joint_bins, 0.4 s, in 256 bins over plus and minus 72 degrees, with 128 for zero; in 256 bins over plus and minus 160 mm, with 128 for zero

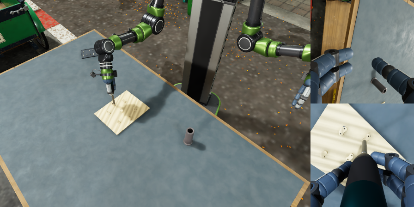R joints 15 14 88 30 -73 134, 601 -301 136, 2 3 -100, -87 -50 -3, 20, tips 0 -19 145, 12 19 146, -12 17 146. L joints 68 1 112 70 -86 114, 400 542 257, 54 -8 -84, 82 -15 55, 26, tips 0 22 146, 12 -21 147, -12 -21 147. Torso joints 698. Base. Camera 1194 251 992, -56 -28 -78, -44 90 0

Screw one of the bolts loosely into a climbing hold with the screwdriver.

128 128 128 128 128 128 11 128 128 128 128 128 128 128 128 128 128 128 128 128 128 128 52 128 128 128 128 128 128 128 128 128 128 128 128 128
